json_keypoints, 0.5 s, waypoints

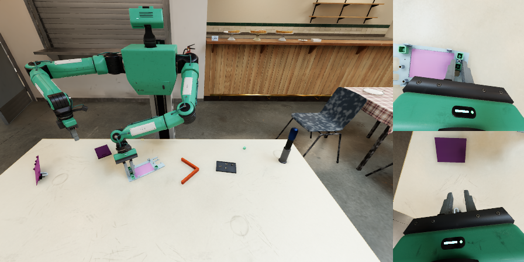R 522 -358 939, 0 0 -100, 68 73 0, 28. L 629 -60 781, 44 27 -86, 52 -85 0, 16. Base. Camera 1297 273 1510, -83 2 -56, 1 100 1
{"right": {"points": [521.8, -358.3, 1058.9, 505.3, -375.7, 939.0, 537.8, -340.6, 938.9]}, "left": {"points": [575.8, -92.1, 884.0, 637.9, -75.5, 781.1, 619.3, -45.0, 781.0]}, "base": [0.0, 0.0, 0.000]}

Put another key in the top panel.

{"right": {"points": [522.1, -358.2, 1058.8, 505.6, -375.6, 938.8, 538.1, -340.5, 938.8]}, "left": {"points": [577.2, -90.8, 882.9, 643.1, -80.2, 780.0, 616.7, -37.0, 780.0]}, "base": [-0.1, 0.2, 0.000]}
